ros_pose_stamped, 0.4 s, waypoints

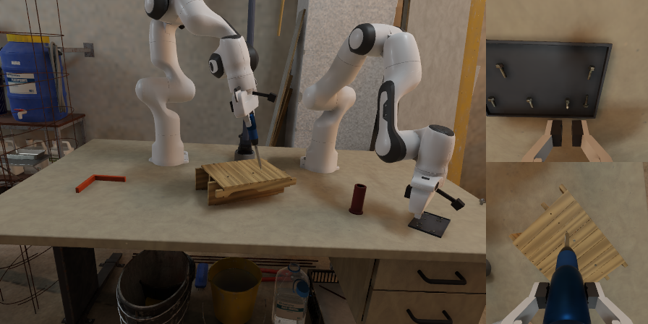R 395 4 283, 5 27 -96, 97 -26 -2, 37. L 559 566 41, 0 0 -100, 76 -65 0, 10. Camera 1473 -35 515, -94 2 -33, 0 100 5
right_pose: {position: {x: 0.3948, y: 0.0038, z: 0.2834}, orientation: {x: -0.786, y: -0.602, z: -0.103, w: 0.092}}
right_gripper: {position: 0.0368}
left_pose: {position: {x: 0.5593, y: 0.5661, z: 0.0410}, orientation: {x: -0.908, y: -0.419, z: 0.000, w: 0.000}}
left_gripper: {position: 0.0101}

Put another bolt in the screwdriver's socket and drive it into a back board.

right_pose: {position: {x: 0.3941, y: 0.0055, z: 0.2778}, orientation: {x: -0.786, y: -0.602, z: -0.105, w: 0.094}}
right_gripper: {position: 0.0269}
left_pose: {position: {x: 0.5591, y: 0.5657, z: 0.0297}, orientation: {x: -0.905, y: -0.426, z: -0.001, w: 0.003}}
